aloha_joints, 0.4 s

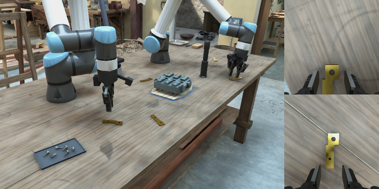R joints -22 -7 137 131 90 -60, 432 -428 89, 1 -1 -100, 62 -78 1, 34. L joints -16 25 107 124 81 -128, 626 401 41, -8 -20 -98, -93 36 1, 40. Camera 1072 -979 520, -59 69 -42, 76 65 1
[-0.280, 0.430, 1.868, 2.169, 1.408, -2.228, 0.47, -0.384, -0.117, 2.400, 2.286, 1.569, -1.055, 0.40]

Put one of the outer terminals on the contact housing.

[-0.278, 0.451, 1.890, 2.216, 1.402, -2.228, 0.47, -0.384, -0.117, 2.400, 2.286, 1.568, -1.055, 0.40]
